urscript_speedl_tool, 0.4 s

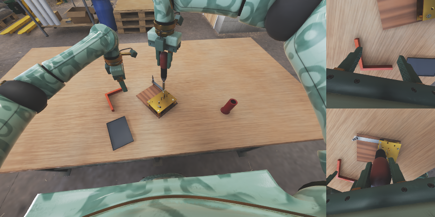R 4 290 415, -1 100 0, 91 1 -42, 35. L -199 396 406, 0 100 0, 29 0 -96, 80. Base. Camera 513, 0 84 54, 100 0 0

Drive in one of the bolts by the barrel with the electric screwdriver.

speedl(in_tool([0.011, 0.002, 0.007, 0.00, 0.00, 0.00]), a=5) # right
rq_move(196) # right
speedl(in_tool([0.000, 0.000, 0.000, 0.00, 0.00, 0.00]), a=5) # left
rq_move(70) # left
set_base([0.000, 0.000, 0.000])
